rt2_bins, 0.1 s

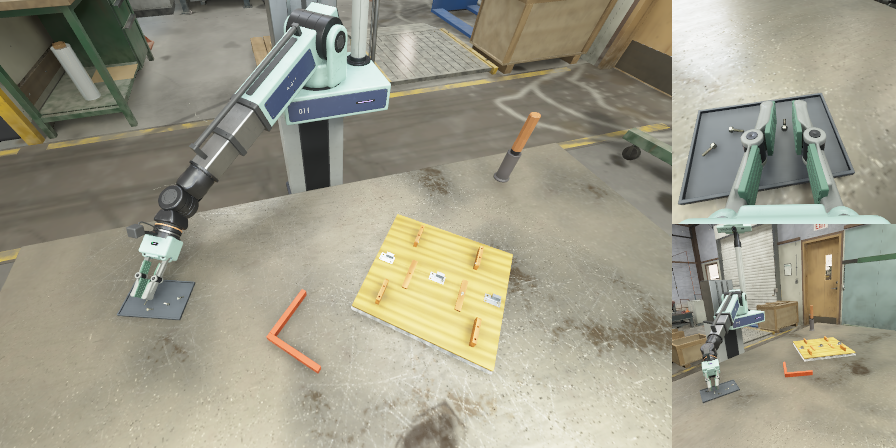R 597 -549 32, 83 -43 -34, -46 -89 0, 15. Base. Camera 1029 -201 670, -61 16 -77, 26 96 -1

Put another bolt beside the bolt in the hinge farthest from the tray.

0 128 128 127 127 127 126 225 128 128 128
